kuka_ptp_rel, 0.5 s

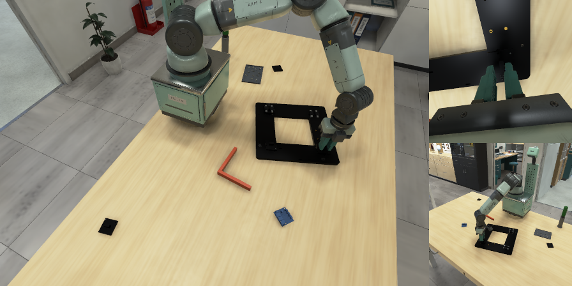R joints -25 68 -37 86 52 45 37, 545 -14 55, -1 0 -100, 94 34 -1, 19. Camera 394 -654 743, -26 55 -79, 91 42 -1

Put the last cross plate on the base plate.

PTP_REL {A1 8.85, A2 -8.29, A3 1.84, A4 12.77, A5 -0.91, A6 -5.68, A7 -25.06}
GRIP(27.6)
